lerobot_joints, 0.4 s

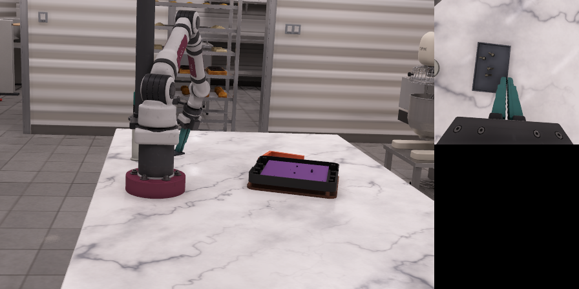R joints -69 47 102 35 32 72, 86 448 18, -24 26 -94, 75 67 -1, 3. Camera -8 -1574 498, 11 97 -22, 99 -10 5
{"j1.pos": -69.4, "j2.pos": 47.4, "j3.pos": 102.0, "j4.pos": 34.7, "j5.pos": 32.0, "j6.pos": 72.0, "grip.pos": 4}

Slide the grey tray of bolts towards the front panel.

{"j1.pos": -62.5, "j2.pos": 46.8, "j3.pos": 103.2, "j4.pos": 32.4, "j5.pos": 33.9, "j6.pos": 65.9, "grip.pos": 0}
